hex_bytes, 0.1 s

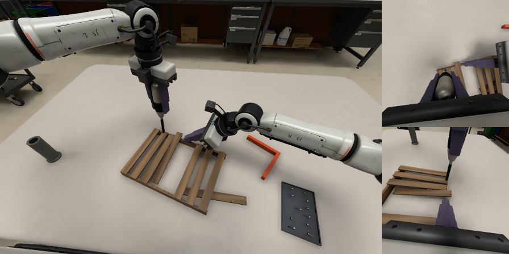R -9 471 365, -63 72 29, 41 -1 91, 0. L -105 352 411, 1 100 4, 86 1 -50, 36. Base. Head 6 48. Camera 512, 0 74 67, 100 0 0

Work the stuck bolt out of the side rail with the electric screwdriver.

800800800800800800FFF800800800800800800FF0800800800800800
